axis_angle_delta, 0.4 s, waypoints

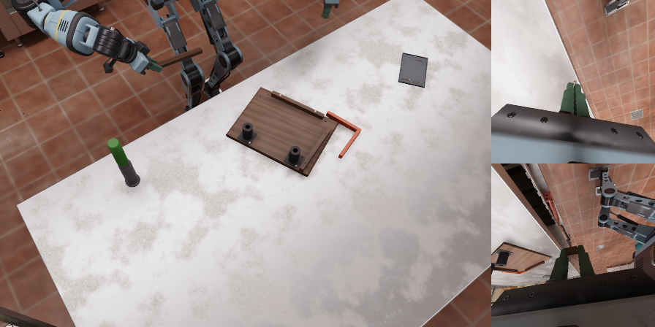R 371 -344 916, 0 58 -81, -100 0 1, 19. L 471 303 883, 0 0 -100, -82 57 0, 2. Base. Camera 1308 -644 1961, -39 28 -88, 57 82 1

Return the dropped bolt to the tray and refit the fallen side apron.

right position: 0.1 0.1 0.0; rotation: 0.50 0.23 -0.83 0.1; gripper: 0.0
left position: 0.1 0.1 -0.1; rotation: -0.38 0.92 -0.02 0.1; gripper: 0.0
base: 7.9 5.8 0.0
